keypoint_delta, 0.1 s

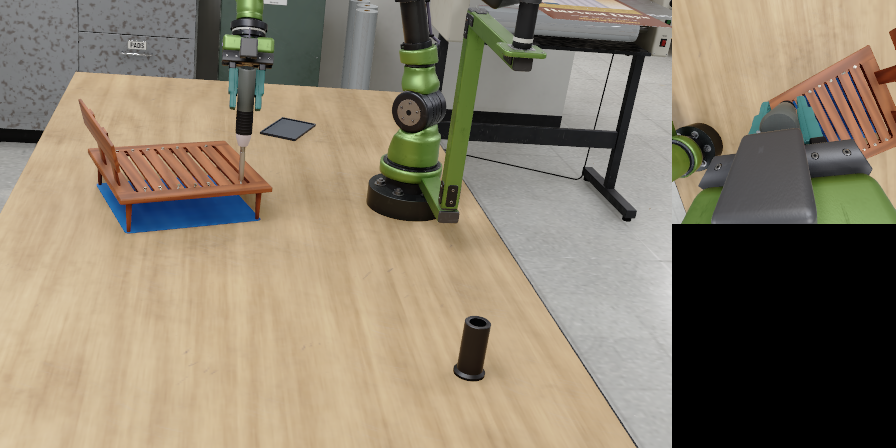R -122 509 1690, 4 90 -44, -99 -1 -11, 36. Camera 748, 4 40 92, 100 -10 0

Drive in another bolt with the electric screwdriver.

R498503501491499498510499500
